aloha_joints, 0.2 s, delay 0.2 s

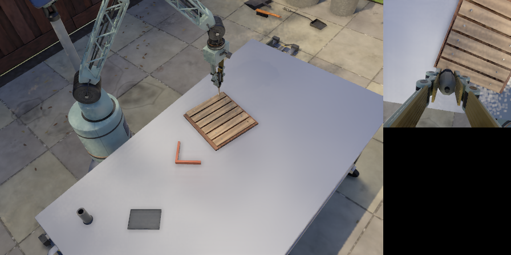R joints 5 29 112 0 39 51, 717 -64 150, 0 0 -100, -83 -56 0, 30. Torso joints 10. Base. Camera 368 -1346 1404, 8 62 -78, 96 -25 -10
[0.094, 0.510, 1.947, 0.004, 0.682, 0.887, 0.17, 0.010, 0.000, 0.000, 0.000]

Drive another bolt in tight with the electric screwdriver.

[0.090, 0.514, 1.952, -0.006, 0.673, 0.897, 0.08, 0.010, 0.000, 0.000, 0.000]
